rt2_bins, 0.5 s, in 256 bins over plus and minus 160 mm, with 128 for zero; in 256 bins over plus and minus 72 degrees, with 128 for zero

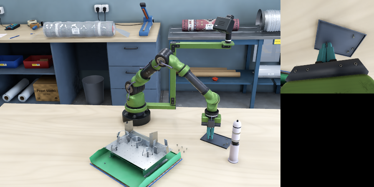R 198 415 26, 0 0 -100, 9 100 0, 6. Camera 1553 246 907, -90 -13 -42, -12 99 -4

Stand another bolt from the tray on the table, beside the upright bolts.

0 128 128 119 128 128 122 201
